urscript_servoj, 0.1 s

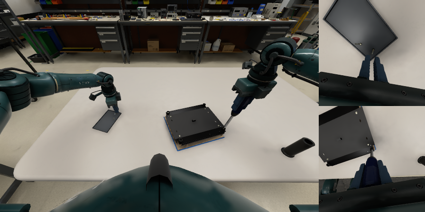R joints 90 66 -82 107 -88 98 33, 429 -320 975, -1 0 -100, 17 -99 0, 29. L joints 90 31 -119 63 -76 65 134, 574 257 800, 0 0 -100, 96 27 0, 10. Torso joints 365. Base. Head 0 45. Camera 111 0 1295, 71 0 -71, 0 -100 0
servoj([1.5629, 1.1442, -1.4244, 1.8749, -1.5291, 1.7100, 0.5680]) # right
rq_move(189) # right
servoj([1.5727, 0.5386, -2.0709, 1.0984, -1.3257, 1.1303, 2.3472]) # left
rq_move(231) # left
set_torso([0.365])
set_base([0.000, 0.000, 0.0000])
set_head([0.0001, 0.7860])

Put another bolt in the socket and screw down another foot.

servoj([1.5585, 1.1444, -1.4262, 1.8762, -1.5333, 1.7057, 0.5681]) # right
rq_move(255) # right
set_head([0.0021, 0.7857])
